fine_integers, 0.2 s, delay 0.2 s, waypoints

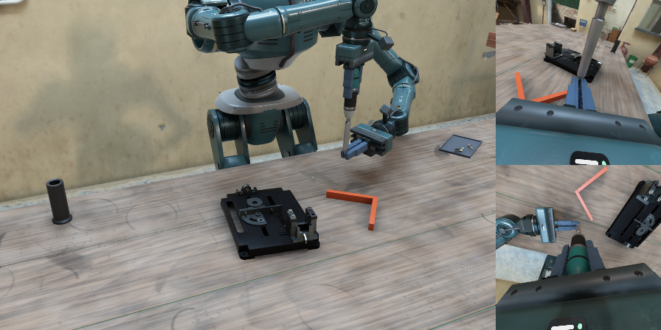R 411 38 280, 1 0 -100, 50 -87 1, 30. L 410 46 105, 26 -95 -18, -97 -26 0, 4. Base. Camera 1364 -634 655, -82 34 -45, 38 92 0
41098,3813,28031,30302,8119,126,2988,40956,4567,10548,15519,-11846,12893,366,0,0,0

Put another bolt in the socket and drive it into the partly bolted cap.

41110,3821,27101,30379,8103,145,0,40947,4544,10548,15500,-11845,12915,0,0,-24,-1
